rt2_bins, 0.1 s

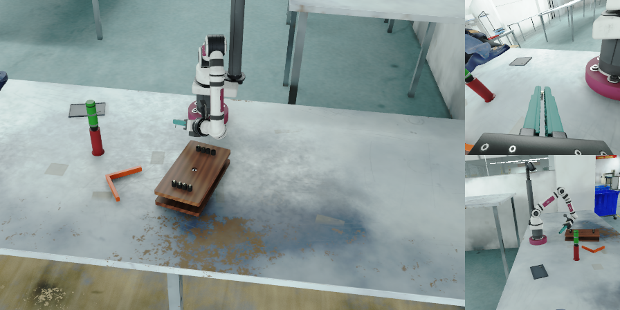R 214 -88 114, -62 -70 -36, -60 72 -37, 6. Camera 1758 244 1191, -79 -6 -62, -11 99 4

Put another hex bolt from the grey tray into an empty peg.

0 134 143 129 130 139 147 255
